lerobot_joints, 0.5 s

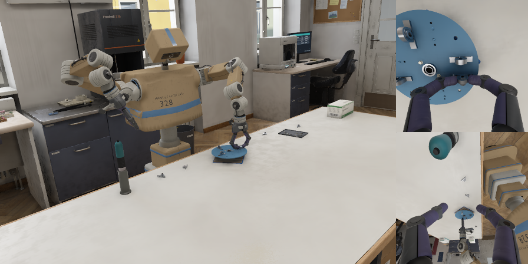R joints 162 62 -140 96 -84 48 -46, 350 -399 275, 10 43 -90, -97 25 1, 56, tips 0 -36 146, 0 36 146. L joints 109 1 -128 74 -58 26 67, 458 126 38, -1 0 -100, 14 99 0, 16, tips 0 18 130, 0 -15 130. Torso joints 406. Base. Camera 1530 -1005 643, -74 60 -31, 64 76 -7
{"right_j1.pos": 162.0, "right_j2.pos": 61.9, "right_j3.pos": -139.7, "right_j4.pos": 96.0, "right_j5.pos": -84.1, "right_j6.pos": 48.5, "right_j7.pos": -45.5, "right_grip.pos": 44, "right_thumb_x.pos": 0.0, "right_thumb_y.pos": -36.5, "right_thumb_z.pos": 146.4, "right_index_x.pos": 0.0, "right_index_y.pos": 36.2, "right_index_z.pos": 146.0, "left_j1.pos": 109.2, "left_j2.pos": 0.7, "left_j3.pos": -127.7, "left_j4.pos": 74.0, "left_j5.pos": -58.1, "left_j6.pos": 25.5, "left_j7.pos": 66.8, "left_grip.pos": 13, "left_thumb_x.pos": 0.0, "left_thumb_y.pos": 17.9, "left_thumb_z.pos": 130.3, "left_index_x.pos": 0.0, "left_index_y.pos": -14.6, "left_index_z.pos": 129.9, "t1.pos": 405.8, "forward.pos": 0.0, "left.pos": 0.0, "turn_left.pos": 0.0}

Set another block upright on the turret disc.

{"right_j1.pos": 162.0, "right_j2.pos": 61.8, "right_j3.pos": -139.7, "right_j4.pos": 96.0, "right_j5.pos": -84.1, "right_j6.pos": 48.5, "right_j7.pos": -45.5, "right_grip.pos": 45, "right_thumb_x.pos": 0.0, "right_thumb_y.pos": -36.4, "right_thumb_z.pos": 146.4, "right_index_x.pos": 0.0, "right_index_y.pos": 36.5, "right_index_z.pos": 146.1, "left_j1.pos": 109.2, "left_j2.pos": 0.7, "left_j3.pos": -127.7, "left_j4.pos": 73.9, "left_j5.pos": -58.0, "left_j6.pos": 25.6, "left_j7.pos": 66.8, "left_grip.pos": 22, "left_thumb_x.pos": 0.0, "left_thumb_y.pos": 22.3, "left_thumb_z.pos": 130.3, "left_index_x.pos": 0.0, "left_index_y.pos": -21.6, "left_index_z.pos": 130.4, "t1.pos": 405.8, "forward.pos": 0.0, "left.pos": 0.0, "turn_left.pos": 0.0}
